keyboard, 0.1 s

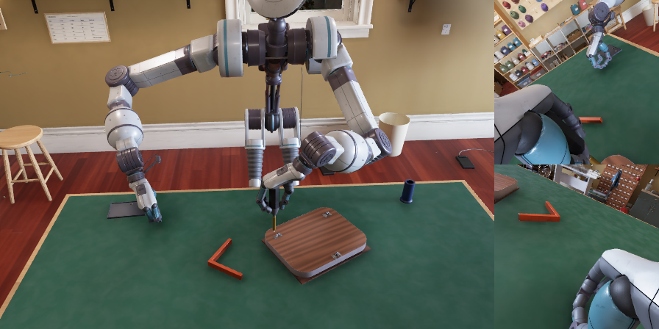R -370 1023 1243, 21 97 8, 23 3 -97, 0, tips 24 49 133, 28 65 135, 9 55 83. L 71 848 1086, -4 100 -1, 99 4 10, 23, tips 23 -38 153, 34 -81 154, 9 -81 154. Base. Camera 1795, -1 53 85, 100 3 0

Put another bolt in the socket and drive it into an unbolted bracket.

L> a1 f3 w1 j1 x15
